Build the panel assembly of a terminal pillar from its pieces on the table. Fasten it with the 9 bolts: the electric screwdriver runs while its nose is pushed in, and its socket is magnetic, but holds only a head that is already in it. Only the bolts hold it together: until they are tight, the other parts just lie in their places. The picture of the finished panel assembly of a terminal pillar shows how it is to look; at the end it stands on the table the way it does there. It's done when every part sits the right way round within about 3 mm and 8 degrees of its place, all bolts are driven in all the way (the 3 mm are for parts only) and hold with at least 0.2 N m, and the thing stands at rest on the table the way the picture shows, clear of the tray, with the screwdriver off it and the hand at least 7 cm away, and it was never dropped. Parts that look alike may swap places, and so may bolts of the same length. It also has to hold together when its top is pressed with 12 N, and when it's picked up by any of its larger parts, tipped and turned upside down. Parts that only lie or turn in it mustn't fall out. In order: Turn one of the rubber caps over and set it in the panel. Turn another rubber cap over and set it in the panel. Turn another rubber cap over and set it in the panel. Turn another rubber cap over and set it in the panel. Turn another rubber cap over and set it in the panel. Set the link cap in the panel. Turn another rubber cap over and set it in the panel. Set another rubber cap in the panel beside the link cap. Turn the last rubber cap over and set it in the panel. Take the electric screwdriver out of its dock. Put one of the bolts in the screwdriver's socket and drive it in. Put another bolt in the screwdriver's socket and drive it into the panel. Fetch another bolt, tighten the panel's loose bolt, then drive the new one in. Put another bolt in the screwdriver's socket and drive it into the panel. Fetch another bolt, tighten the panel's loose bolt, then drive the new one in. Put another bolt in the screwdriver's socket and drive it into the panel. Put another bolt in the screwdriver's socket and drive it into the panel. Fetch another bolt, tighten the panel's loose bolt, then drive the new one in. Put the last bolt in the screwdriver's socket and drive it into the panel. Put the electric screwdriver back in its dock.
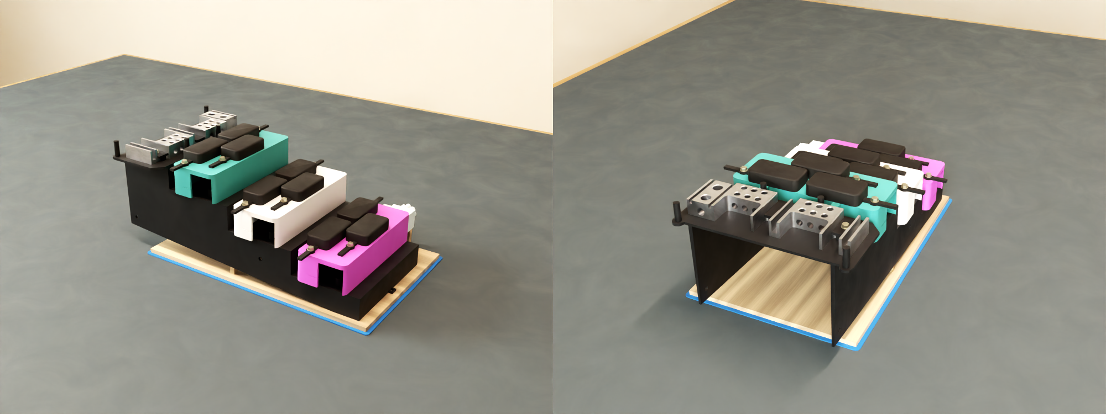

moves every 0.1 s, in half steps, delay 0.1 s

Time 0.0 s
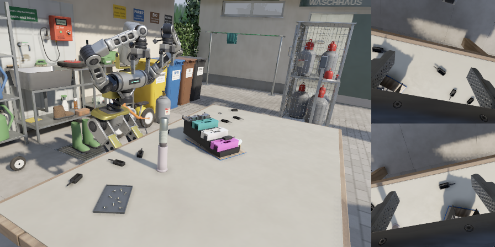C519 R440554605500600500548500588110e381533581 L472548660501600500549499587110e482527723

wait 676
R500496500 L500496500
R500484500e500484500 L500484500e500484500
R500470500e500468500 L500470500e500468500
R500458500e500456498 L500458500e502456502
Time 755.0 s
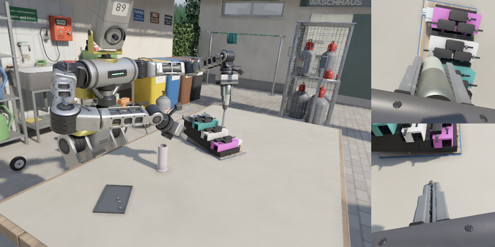C519 R507605505556559558573497432001e413568438 L557576565509598484415499448034e509545627

R510506508
hold
R500500500500500500500
hold
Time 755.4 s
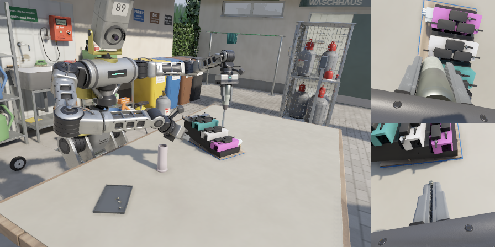C519 R509606507558556559571501429001e414571439 L557576565509598484415499448034e509545627

hold
hold
hold
hold
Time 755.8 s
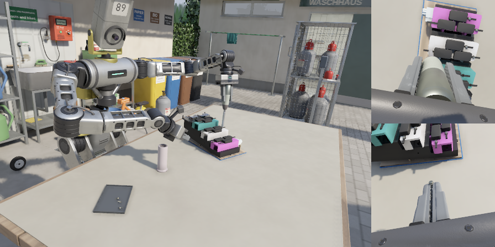C519 R509606507558556559571501429001e414571439 L557576565509598484415499448034e509545627

hold
hold
hold
hold
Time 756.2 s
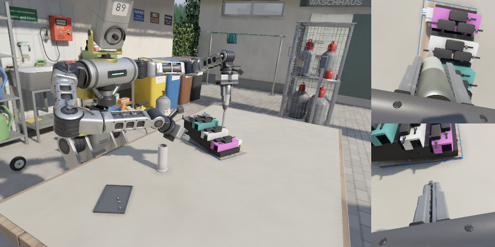C519 R509606507558556559571501429001e414571439 L557576565509598484415499448034e509545627

L500500500
L500506502
L500512502
L500514502
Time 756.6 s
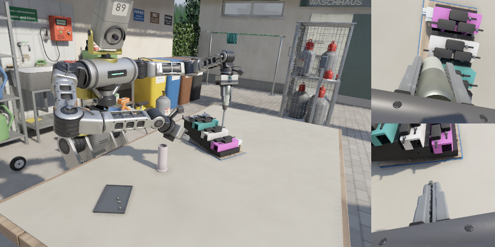C519 R509606507558556559571501429001e414571439 L556577565509598484415499448034e509546627

L500518502
L500518500
L502520500
hold
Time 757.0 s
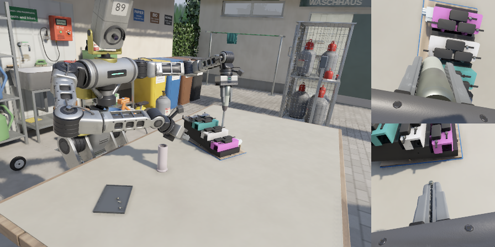C519 R509606507558556559571501429001e414571439 L556578565509598484415499448034e509546628

hold
hold
hold
hold
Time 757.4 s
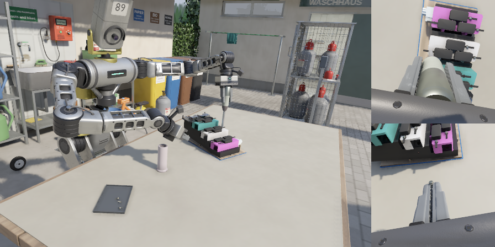C519 R509606507558556559571501429001e414571439 L556578565509598484415499448034e509546627

hold
hold
hold
hold
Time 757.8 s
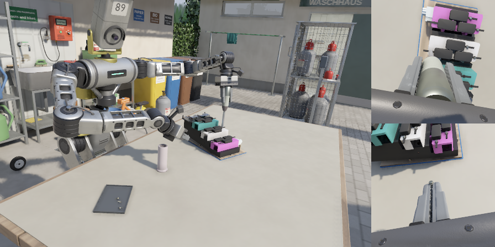C519 R509606507558556559571501429001e414571439 L556578565509598484415499448034e509546627

hold
hold
hold
hold
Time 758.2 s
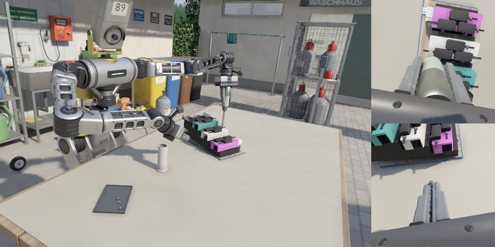C519 R509606507558556559571501429001e414571439 L556578565509598484415499448034e509546627

hold
hold
hold
hold
